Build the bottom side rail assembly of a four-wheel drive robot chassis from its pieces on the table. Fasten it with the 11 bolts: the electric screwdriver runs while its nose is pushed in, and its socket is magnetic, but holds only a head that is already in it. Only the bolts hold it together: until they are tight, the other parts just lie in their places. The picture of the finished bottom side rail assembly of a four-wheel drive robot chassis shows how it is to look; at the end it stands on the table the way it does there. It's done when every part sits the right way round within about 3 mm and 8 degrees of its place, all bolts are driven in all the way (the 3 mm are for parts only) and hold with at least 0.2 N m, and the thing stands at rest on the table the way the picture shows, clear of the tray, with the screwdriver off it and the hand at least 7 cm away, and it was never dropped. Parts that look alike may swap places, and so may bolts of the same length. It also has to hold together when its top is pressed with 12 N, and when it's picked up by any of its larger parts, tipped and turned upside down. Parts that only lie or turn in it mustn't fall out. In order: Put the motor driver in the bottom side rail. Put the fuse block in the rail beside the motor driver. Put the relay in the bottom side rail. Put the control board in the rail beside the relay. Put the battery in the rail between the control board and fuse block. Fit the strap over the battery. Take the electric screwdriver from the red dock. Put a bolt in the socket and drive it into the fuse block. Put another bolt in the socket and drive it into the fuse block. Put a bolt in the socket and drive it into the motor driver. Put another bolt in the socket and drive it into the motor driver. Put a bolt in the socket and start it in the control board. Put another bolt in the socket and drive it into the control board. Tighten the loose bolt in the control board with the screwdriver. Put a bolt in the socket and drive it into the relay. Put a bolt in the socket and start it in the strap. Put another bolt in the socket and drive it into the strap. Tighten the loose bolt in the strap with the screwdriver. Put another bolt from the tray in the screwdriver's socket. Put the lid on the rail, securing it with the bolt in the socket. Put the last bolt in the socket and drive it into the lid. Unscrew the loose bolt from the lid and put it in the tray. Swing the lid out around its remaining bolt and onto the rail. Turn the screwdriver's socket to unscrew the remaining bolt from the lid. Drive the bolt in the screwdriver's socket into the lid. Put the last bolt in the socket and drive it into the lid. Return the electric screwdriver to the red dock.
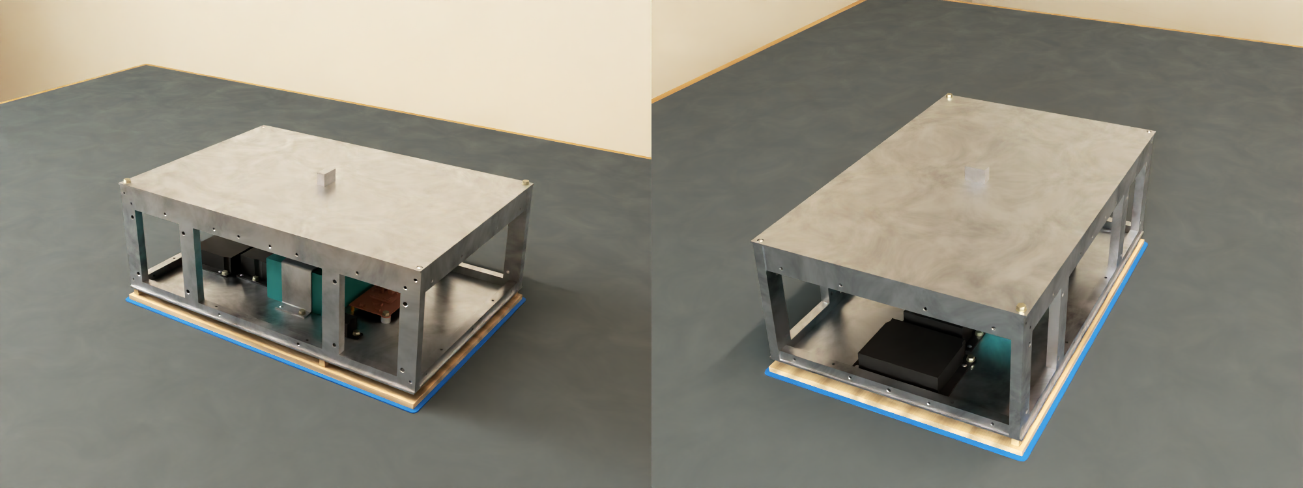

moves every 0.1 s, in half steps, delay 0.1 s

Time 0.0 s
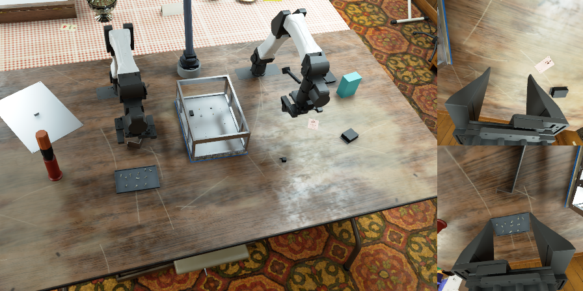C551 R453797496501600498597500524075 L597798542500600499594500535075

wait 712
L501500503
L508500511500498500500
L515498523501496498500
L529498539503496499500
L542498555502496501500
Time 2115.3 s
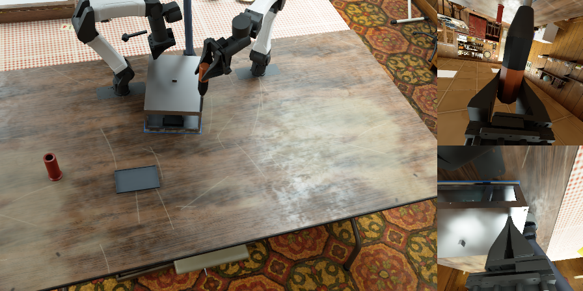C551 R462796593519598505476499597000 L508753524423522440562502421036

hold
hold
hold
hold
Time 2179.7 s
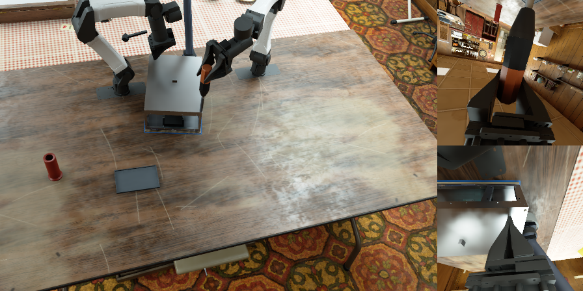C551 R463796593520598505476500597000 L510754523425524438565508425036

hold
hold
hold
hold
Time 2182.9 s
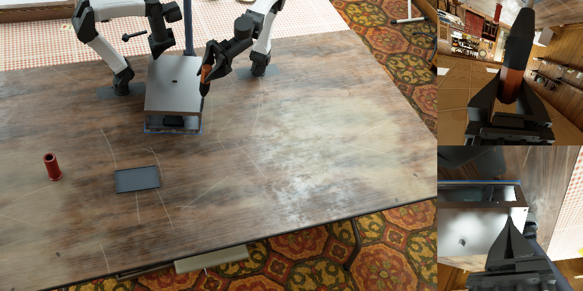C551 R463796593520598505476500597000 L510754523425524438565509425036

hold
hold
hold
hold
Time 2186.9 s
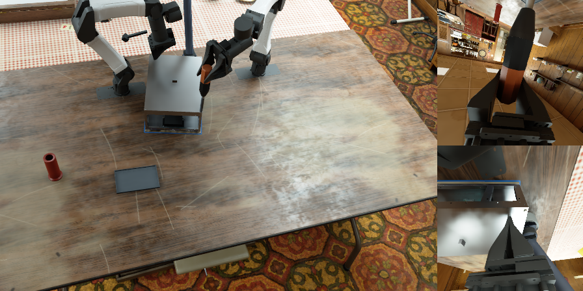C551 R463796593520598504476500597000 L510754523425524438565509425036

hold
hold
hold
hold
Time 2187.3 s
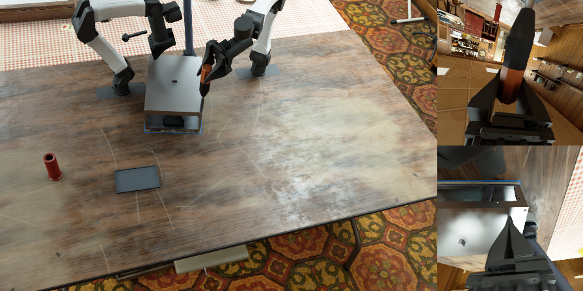C551 R463796593520598504476500597000 L510754523425524438565509425036

hold
hold
hold
hold
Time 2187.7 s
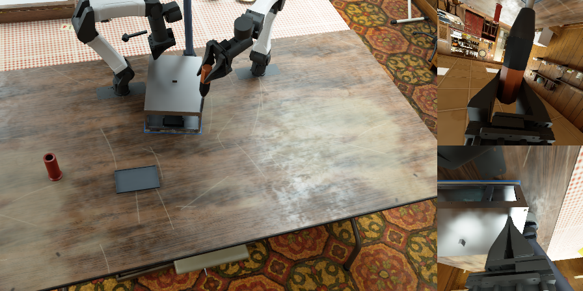C551 R463796593520598504476500597000 L510754523425524438565509425036

hold
hold
hold
hold
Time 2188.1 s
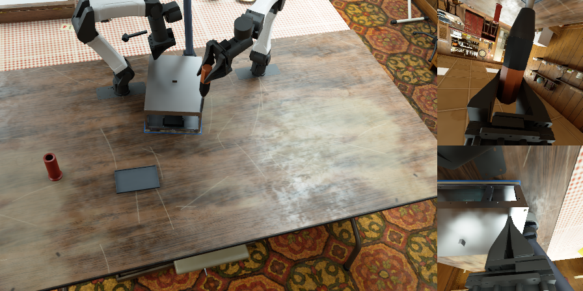C551 R463796593520598504476500597000 L510754523425524438565509425036

hold
hold
hold
hold
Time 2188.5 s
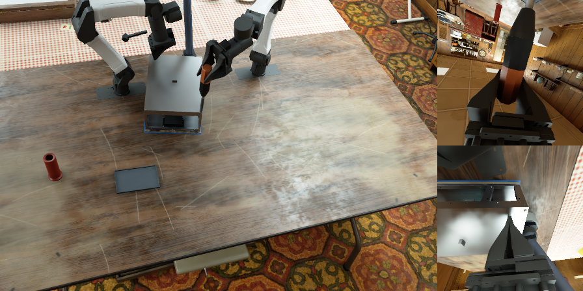C551 R463796593520598504476500597000 L510754523425524438565509425036

hold
hold
hold
hold
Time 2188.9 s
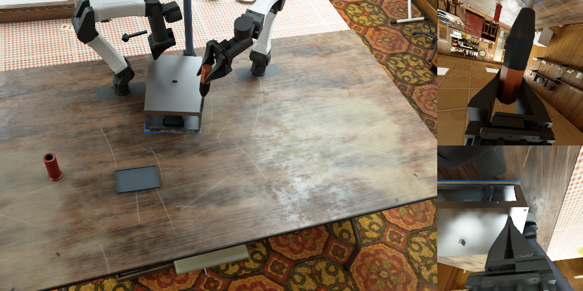C551 R463796593520598504476500597000 L510754523425524438565509425036

hold
hold
hold
hold
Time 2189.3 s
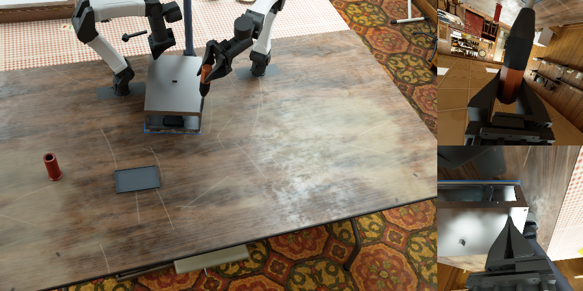C551 R463796593520598504476500597000 L510754523425524438565509425036

hold
hold
hold
hold
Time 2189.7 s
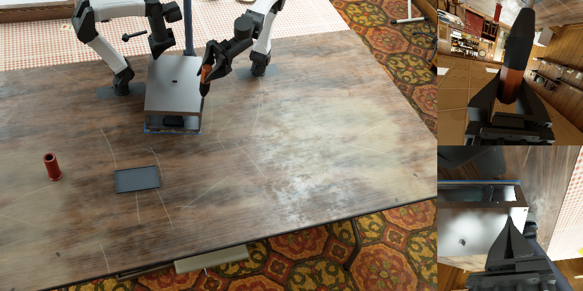C551 R463796593520598504476500597000 L510754523425524438565509425036

hold
hold
hold
hold
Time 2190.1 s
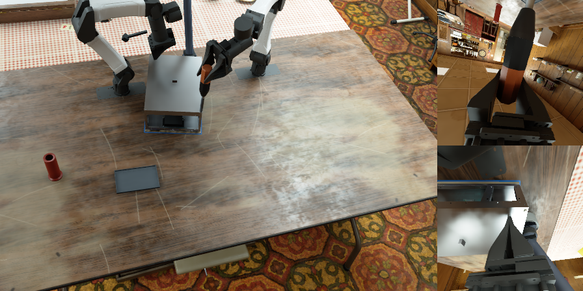C551 R463796593520598504476500597000 L510754523425524438565509425036

hold
hold
hold
hold
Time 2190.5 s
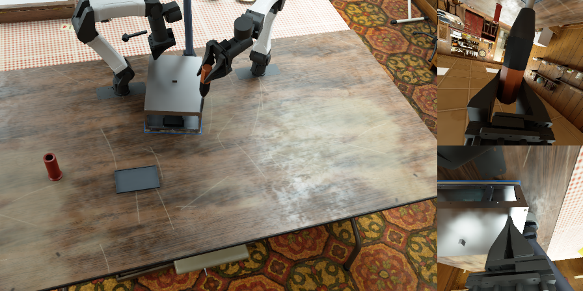C551 R463796593520598504476500597000 L510754523425524438565509425036

hold
hold
hold
hold
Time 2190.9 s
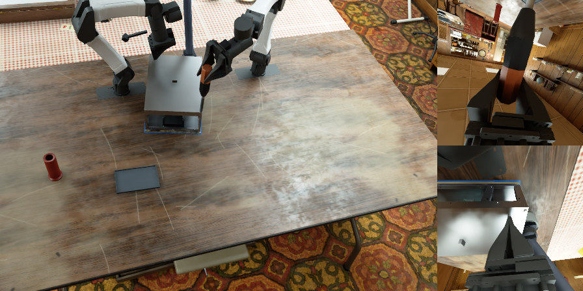C551 R463796593520598504476500597000 L510754523425524438565509425036

hold
hold
hold
hold
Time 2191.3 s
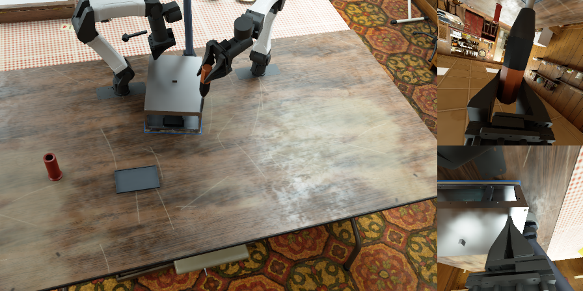C551 R463796593520598504476500597000 L510754523425524438565509425036

hold
hold
hold
hold
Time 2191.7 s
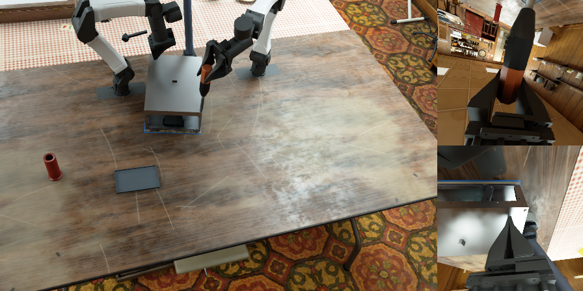C551 R463796593520598504476500597000 L510754523425524438566509425036

hold
hold
hold
hold
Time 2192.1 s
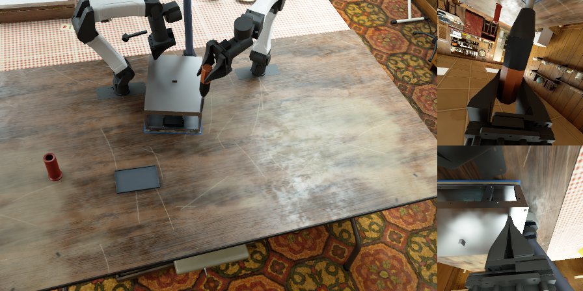C551 R463796593520598504476500597000 L510754523426524438566509425036

hold
hold
hold
hold
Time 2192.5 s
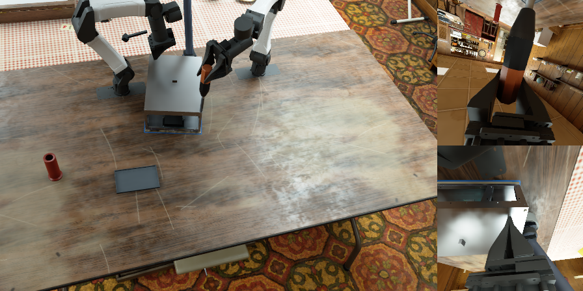C551 R463796593520598504476500597000 L510754523426524438566509425036

hold
hold
hold
hold
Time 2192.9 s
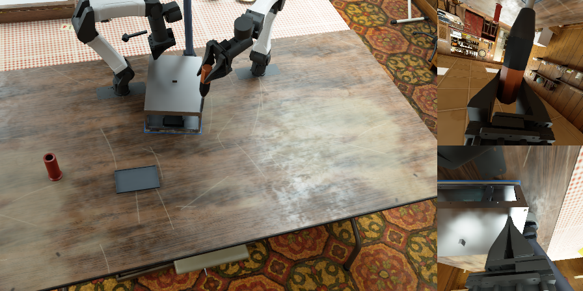C551 R463796593520598504476500597000 L510754523426524438566509425036

hold
hold
hold
hold
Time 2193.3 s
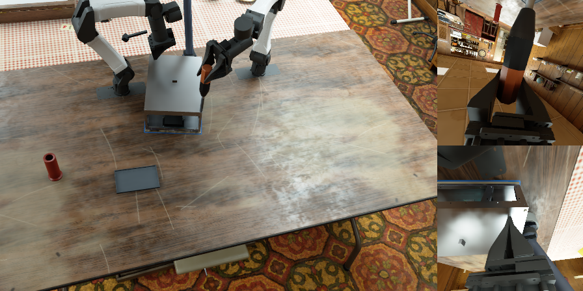C551 R463796593520598504476500597000 L510754523426524438566509425036

hold
hold
hold
hold
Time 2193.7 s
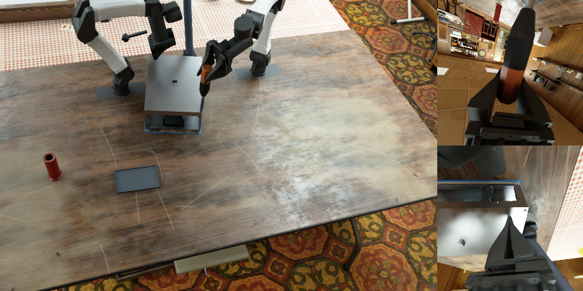C551 R463796593520598504476500597000 L510754523426524438566509425036

hold
hold
hold
hold
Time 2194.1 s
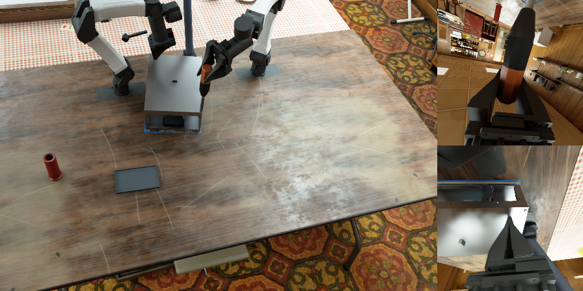C551 R463796593520598504476500597000 L510754523426524438566509425036

hold
hold
hold
hold
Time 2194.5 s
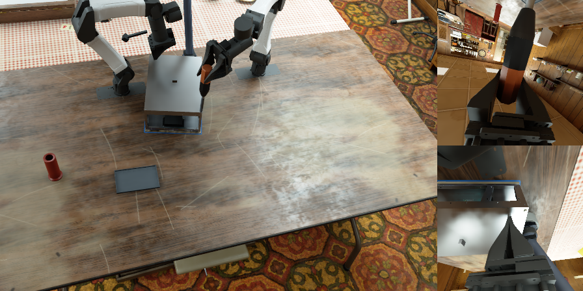C551 R463796593520598504476500597000 L510754523426524438566509425036

hold
hold
hold
hold
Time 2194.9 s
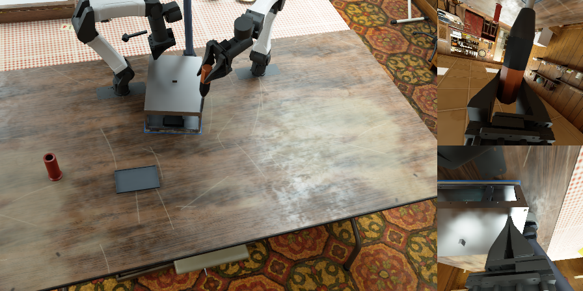C551 R463796593520598504476500597000 L510754523426524438566509425036

hold
hold
hold
hold
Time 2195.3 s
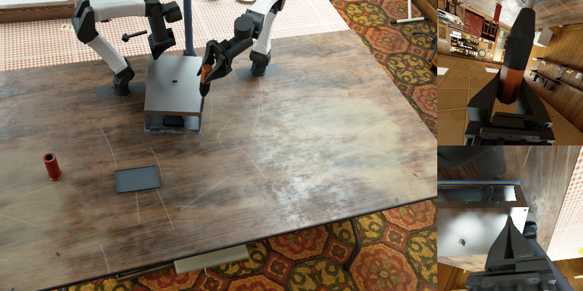C551 R463796593520598504476501597000 L510754523426524438566509425036

hold
hold
hold
hold
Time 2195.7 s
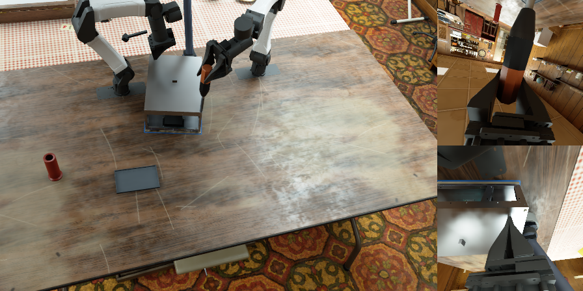C551 R463796593520598504476501597000 L510754523426524438566509425036

hold
hold
hold
hold
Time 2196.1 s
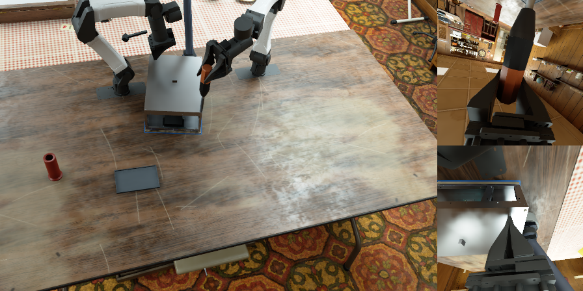C551 R463796593520598504476501597000 L510754523426524438566509425036

hold
hold
hold
hold
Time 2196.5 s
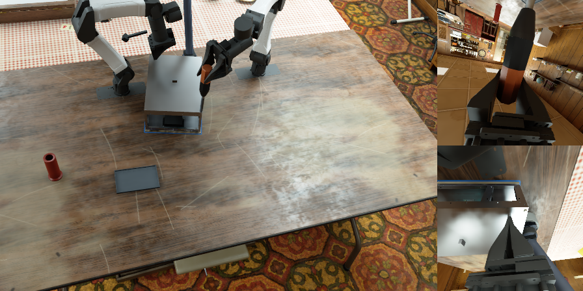C551 R463796593520598504476501597000 L510754523426524438566509425036

hold
hold
hold
hold
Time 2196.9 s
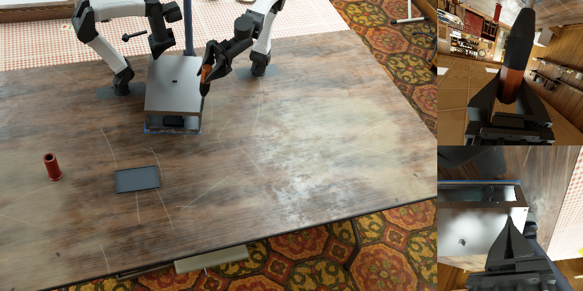C551 R463796593520598504476501597000 L510754523426524438566509425036

hold
hold
hold
hold
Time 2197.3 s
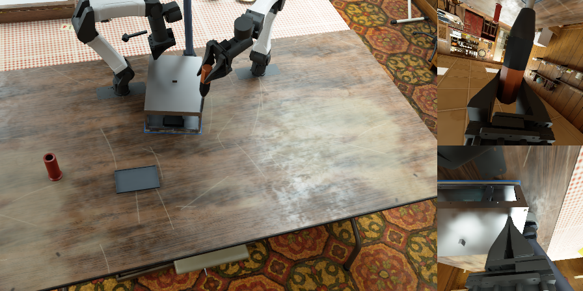C551 R463796593520598504476501597000 L510754523426524438566509425036

hold
hold
hold
hold
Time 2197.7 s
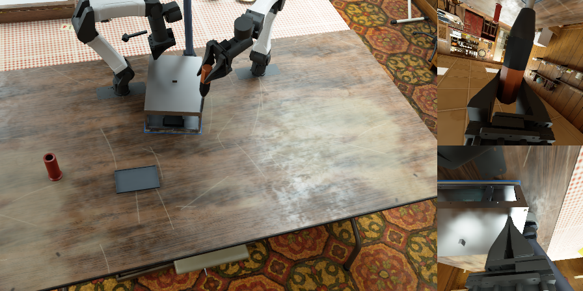C551 R463796593520598504476501597000 L510754523426524438566509425036

hold
hold
hold
hold
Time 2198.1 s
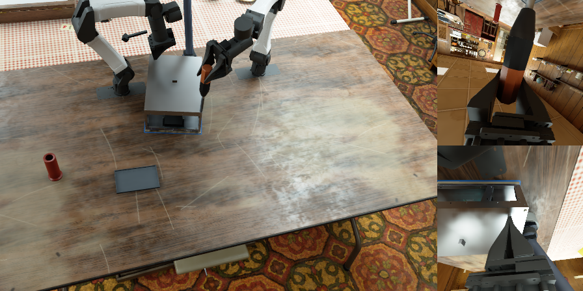C551 R463796593520598504476501597000 L510754523426524438566509425036

hold
hold
hold
hold
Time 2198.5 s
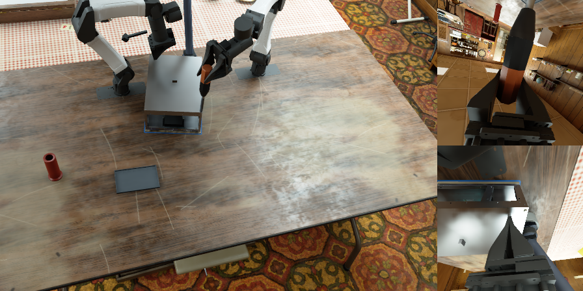C551 R463796593520598504476501597000 L510754523426524438566509425036

hold
hold
hold
hold
